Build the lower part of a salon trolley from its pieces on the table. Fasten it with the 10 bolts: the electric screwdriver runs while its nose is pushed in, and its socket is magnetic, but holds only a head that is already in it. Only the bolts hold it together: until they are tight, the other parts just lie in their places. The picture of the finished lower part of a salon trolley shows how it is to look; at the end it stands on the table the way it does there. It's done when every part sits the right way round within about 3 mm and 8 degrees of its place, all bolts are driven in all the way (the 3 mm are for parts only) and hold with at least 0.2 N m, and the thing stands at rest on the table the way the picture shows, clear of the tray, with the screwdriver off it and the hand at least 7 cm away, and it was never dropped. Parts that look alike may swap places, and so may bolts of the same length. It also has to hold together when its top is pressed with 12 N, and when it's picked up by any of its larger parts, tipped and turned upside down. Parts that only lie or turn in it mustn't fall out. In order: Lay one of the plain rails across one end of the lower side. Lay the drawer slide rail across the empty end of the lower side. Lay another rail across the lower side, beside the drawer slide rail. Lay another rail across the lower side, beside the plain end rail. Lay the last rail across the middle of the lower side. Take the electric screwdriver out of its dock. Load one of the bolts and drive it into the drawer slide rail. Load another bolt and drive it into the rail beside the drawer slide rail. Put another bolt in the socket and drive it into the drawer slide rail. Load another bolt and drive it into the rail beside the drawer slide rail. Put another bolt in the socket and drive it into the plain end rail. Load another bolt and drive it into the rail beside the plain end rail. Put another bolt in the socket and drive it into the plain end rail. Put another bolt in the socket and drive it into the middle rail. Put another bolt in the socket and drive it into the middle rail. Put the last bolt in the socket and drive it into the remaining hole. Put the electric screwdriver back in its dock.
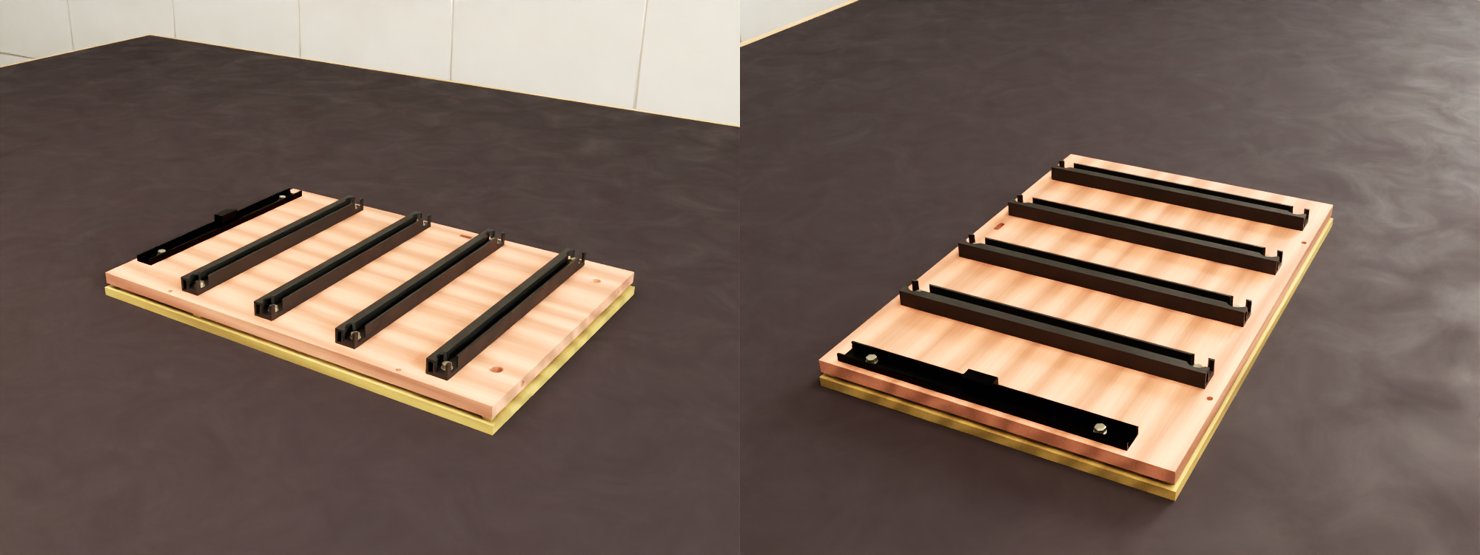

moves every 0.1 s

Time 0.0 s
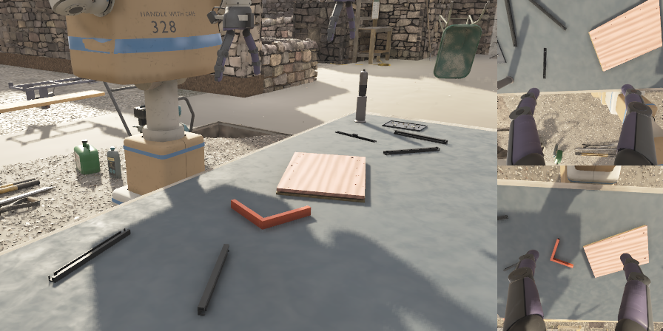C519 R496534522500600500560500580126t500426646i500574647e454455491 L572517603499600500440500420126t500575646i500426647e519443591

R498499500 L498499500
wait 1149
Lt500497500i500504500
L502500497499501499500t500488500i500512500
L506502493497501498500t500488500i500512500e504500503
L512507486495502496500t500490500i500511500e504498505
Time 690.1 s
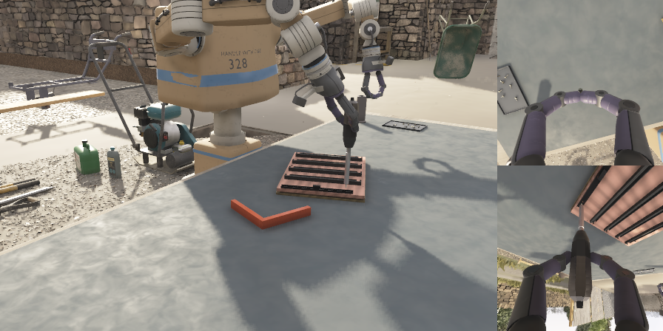C519 R560561503552584517469501595022t500482645i500520645e470500510 L612573641512598483420500439000t500508629i500495630e599493704

hold
hold
hold
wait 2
Lt500498500
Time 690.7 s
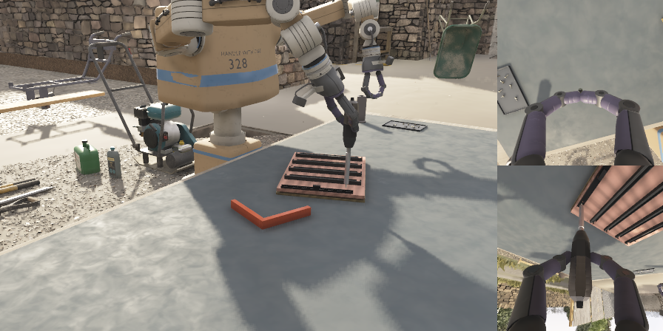C519 R560561503552584517469501595022t500482645i500520645e470500510 L612573641512598483420500439000t500508629i500495630e599493704

hold
hold
Li500505496
hold
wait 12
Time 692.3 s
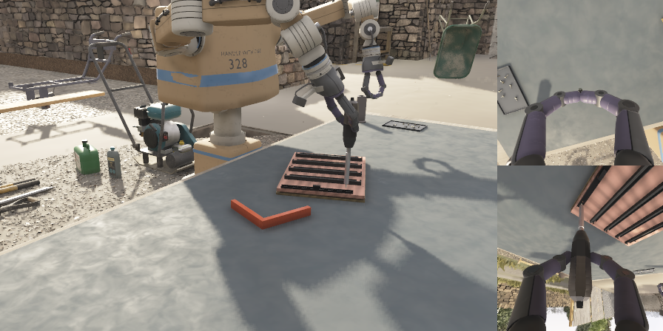C519 R560561503552584517469501595022t500482645i500520645e470500510 L612573641512598483420500439000t500507630i500494630e599493704

hold
hold
hold
hold
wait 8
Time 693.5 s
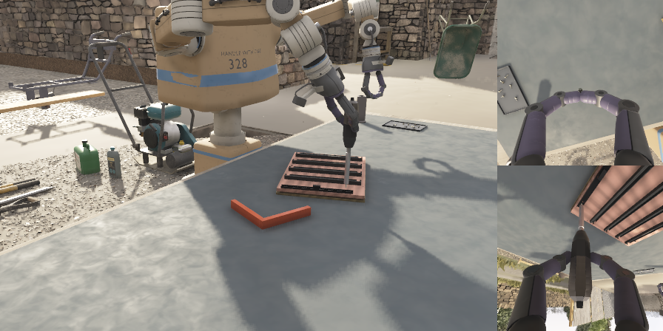C519 R560561503552584517469501595022t500482645i500520645e470500510 L612573641512598483420500439000t500507630i500494630e599493704

hold
hold
hold
hold
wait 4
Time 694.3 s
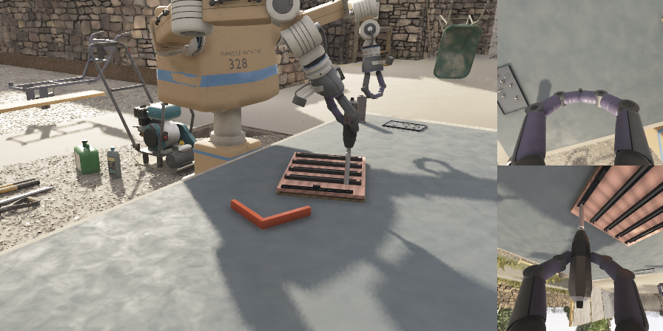C519 R560561503552584517469501595022t500482645i500520645e470500510 L612573641512598483420500439000t500507630i500494630e599493704

hold
hold
hold
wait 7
R499499502
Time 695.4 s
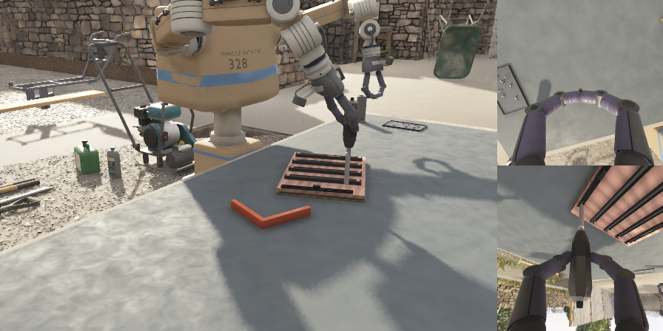C519 R560561503552584517469501595022t500482645i500520645e470500510 L612573641512598483420500439000t500507630i500494630e599493704

R499501502
R499502501
R499503501
R498503501
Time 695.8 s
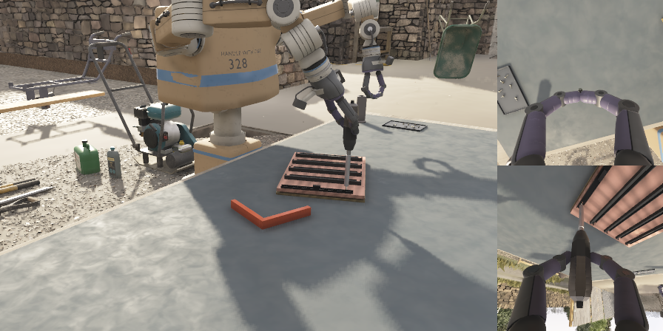C519 R561563504552584517469501595022t500482645i500520645e470501510 L612573641512598483420500439000t500507630i500494630e599493704

R498502501
R499501500500500499500
hold
hold
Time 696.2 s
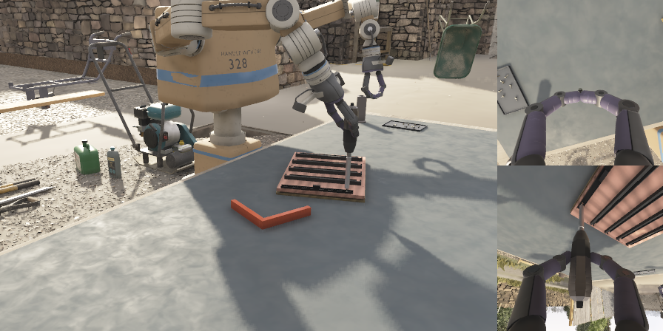C519 R561564503553583517469501595022t500482645i500520645e470502509 L612573641512598483420500439000t500507630i500494630e599493704

hold
hold
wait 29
R498498501
R498498502
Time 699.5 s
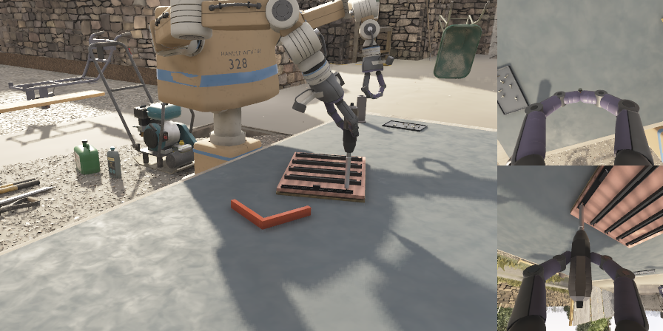C519 R560564503553583517469501595022t500482645i500520645e470502509 L612573641512598483420500439000t500507630i500494630e599493704

R498500502
R498501501
R498500501
hold
hold
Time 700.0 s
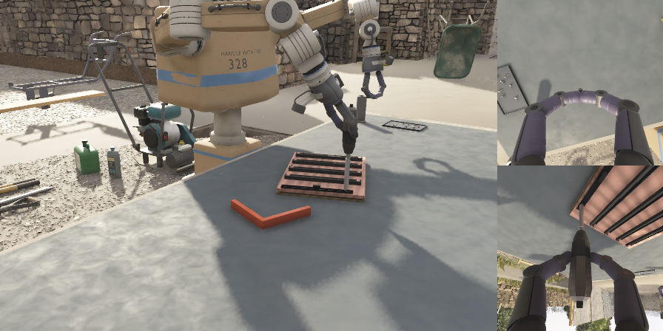C519 R560565504553583517469501595022t500482645i500520645e469503509 L612573641512598483420500439000t500507630i500494630e599493704

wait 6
R499499501
R499500500
R499502500
hold
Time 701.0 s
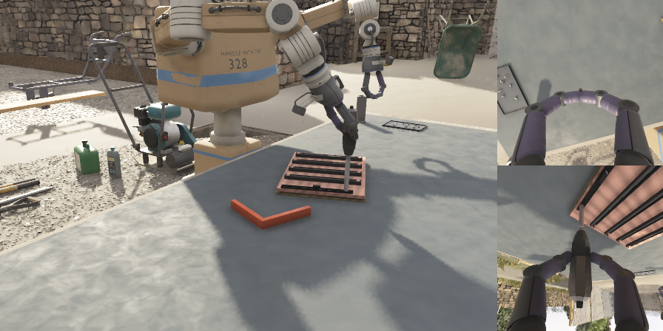C519 R561566504553583517469501595022t500482645i500520645e470503509 L612573641512598483420500439000t500507630i500494630e599493704

hold
R498499501
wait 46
R499500501
R499502501
hold
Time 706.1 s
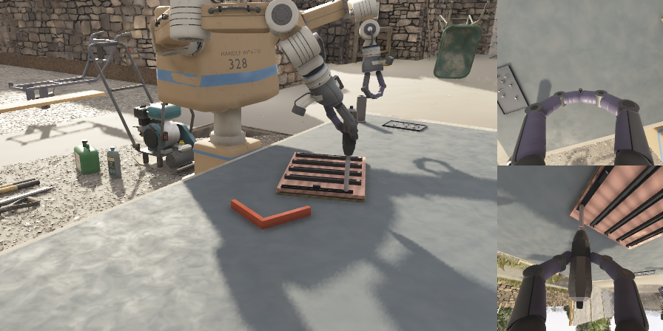C519 R560566504553583517469501595022t500482645i500520645e469503509 L612573641512598483420500439000t500507630i500494630e599493704

R499502500
R499503500
R498503501
hold
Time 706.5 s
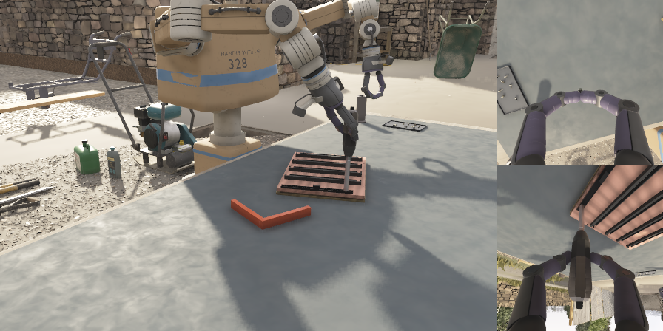C519 R561567504553583517469501595022t500482645i500520645e470504509 L612573641512598483420500439000t500507630i500494630e599493704

hold
R499503500
hold
R498503501
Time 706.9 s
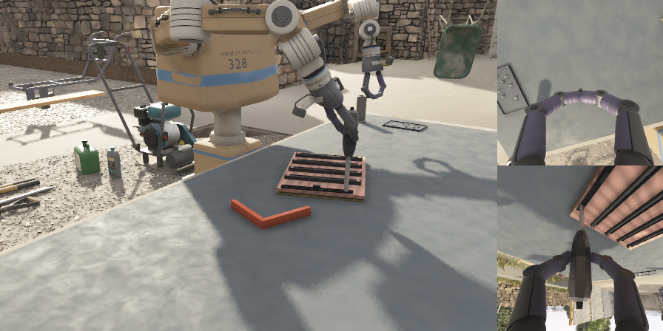C519 R561567504553583517469501595022t500482645i500520645e470504509 L612573641512598483420500439000t500507630i500494630e599493704

hold
R498503501
hold
R498503500
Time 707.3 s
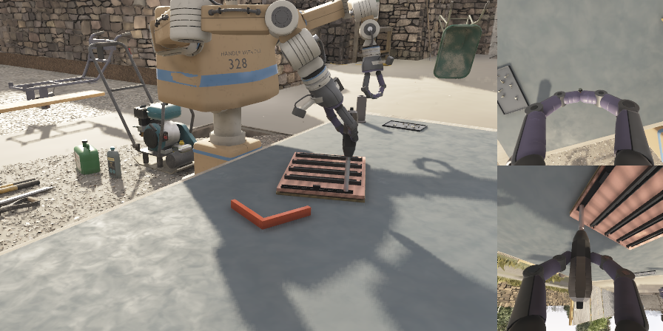C519 R561567504553583517469501595022t500482645i500520645e470504509 L612573641512598483420500439000t500507630i500494630e599493704

R498504500
hold
R498503501i500455472
hold
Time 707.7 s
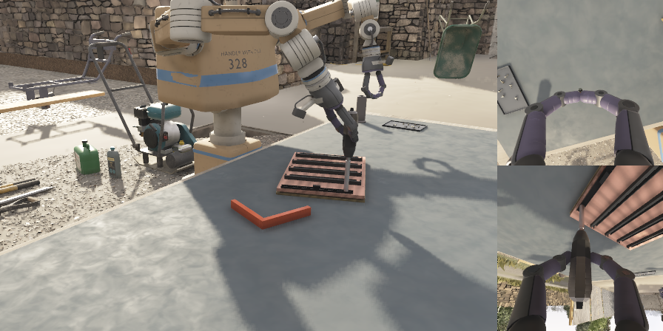C519 R561567504553583517469501595022t500482645i500520645e470504509 L612573641512598483420500439000t500507630i500494630e599493704

hold
hold
R498504500
hold
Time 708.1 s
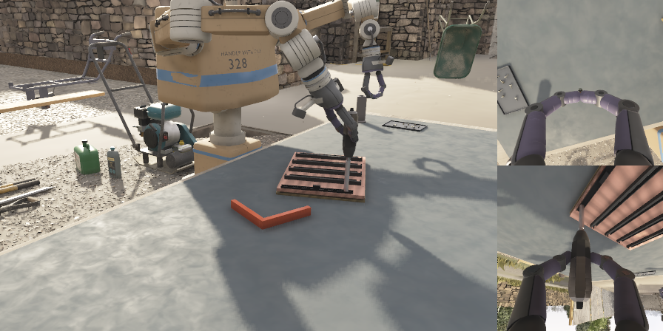C519 R561567504553583517469501595022t500482645i500520645e470504509 L612573641512598483420500439000t500507630i500494630e599493704

hold
R498503501
hold
R498504501
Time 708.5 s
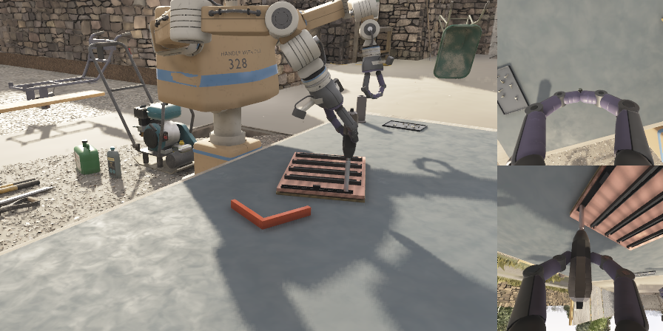C519 R561568504553583517469501595022t500482645i500520645e470504509 L612573641512598483420500439000t500507630i500494630e599493704

hold
hold
hold
hold
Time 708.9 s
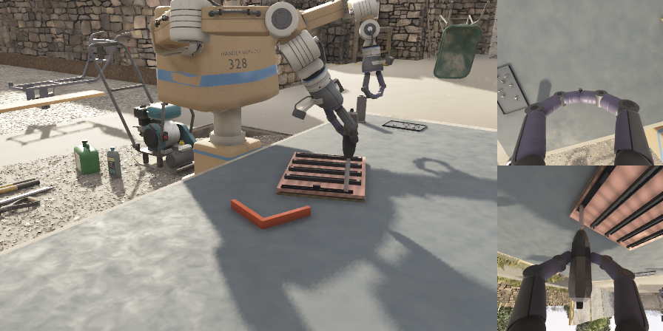C519 R561568504554583517469501595022t500482645i500520645e470504509 L612573641512598483420500439000t500507630i500494630e599493704

hold
hold
R498504501
hold
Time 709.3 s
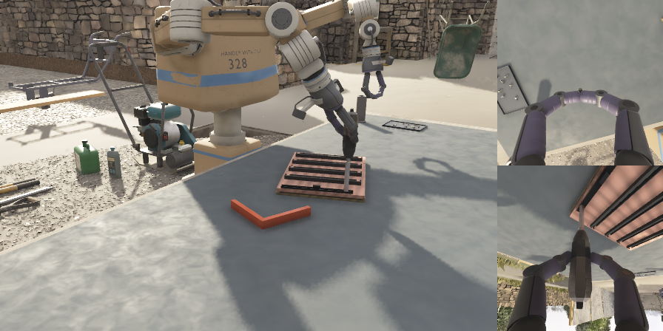C519 R561568504554583517469501595022t500482645i500520645e470505509 L612573641512598483420500439000t500507630i500494630e599493704

hold
hold
hold
R498504500
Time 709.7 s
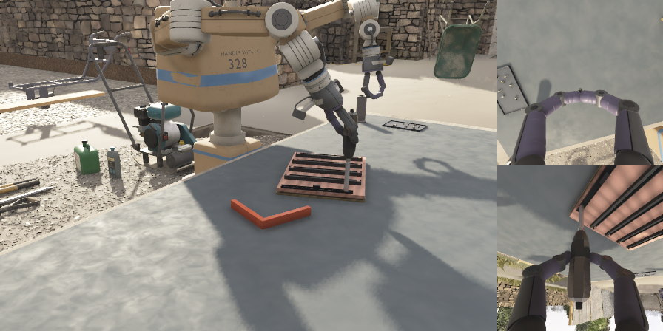C519 R561568504553583517468501595022t500481645i500519645e470505509 L612573641512598483420500439000t500507630i500494630e599493704

Rt500532483i500456473
hold
hold
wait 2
Re510531501
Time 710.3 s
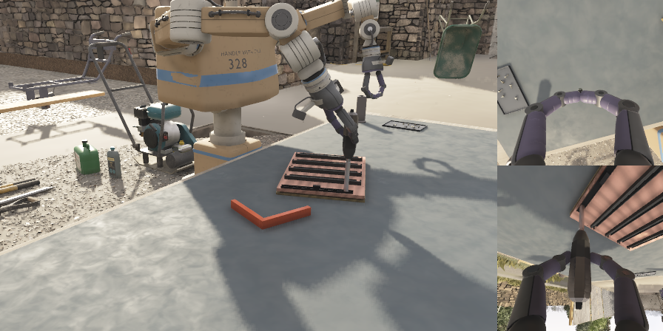C519 R561568504554583517469501595022t500481645i500520645e470505509 L612573641512598483420500439000t500507630i500494630e599493704

hold
hold
hold
hold
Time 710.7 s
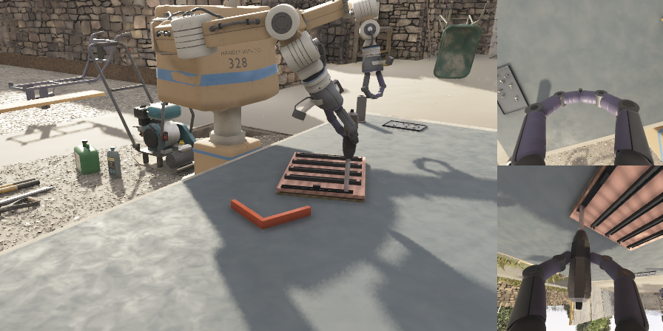C519 R561568504554583517469501595022t500481645i500520645e471512509 L612573641512598483420500439000t500507630i500494630e599493704

R498503501
R498501501500502501500
R498498502500505501500
R498497502500506501500
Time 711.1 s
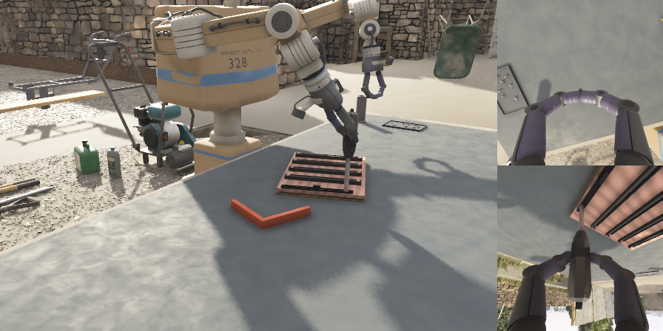C519 R561568504554583516471501596022t500481645i500520645e471512509 L612573641512598483420500439000t500507630i500494630e599493704

R498497501501506500500
R498497501501502500500
R499497501500498500500
R499493500t500532483
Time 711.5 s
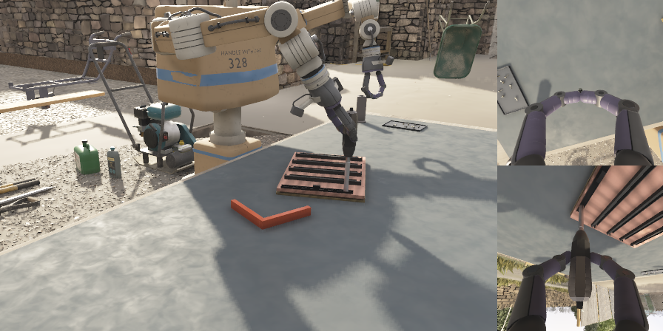C519 R560567504554583514475500597022t500481645i500520645e470512508 L612573641512598483420500439000t500507630i500494630e599493704

R499489500
R499488500
hold
hold
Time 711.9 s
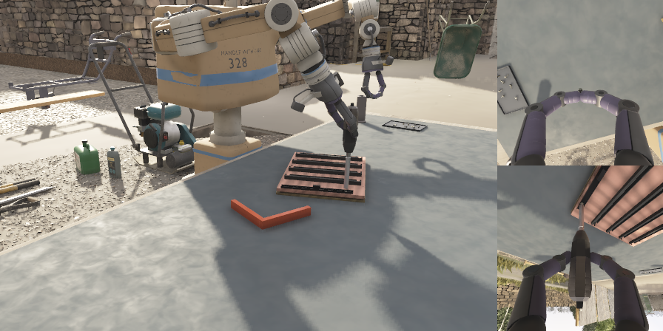C519 R560564503554583514474500597022t500481645i500520645e471510509 L612573641512598483420500439000t500507630i500494630e599493704

hold
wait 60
R498494501 L499498501
R499490502 L498496501
R500486504500499500500 L498488501
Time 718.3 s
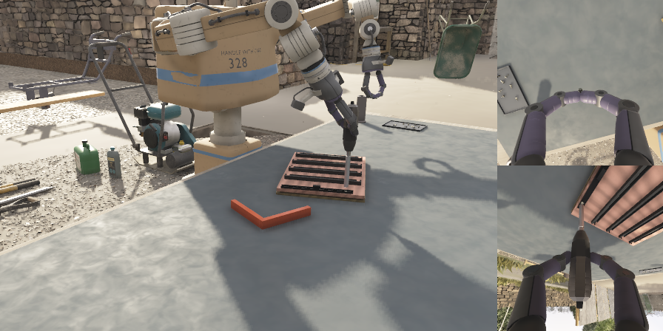C519 R561563503554583514474500597022t500481645i500520645e471509509 L612573641512598483420500439000t500507630i500494630e599493705

R500484506 L498482500500499500500e495487498
R500481508500499500500e504488503 L496480496497493501500
R500479512500499500500 L492482492494485503500
R503479518500498500500e506485505 L491489490490474506500
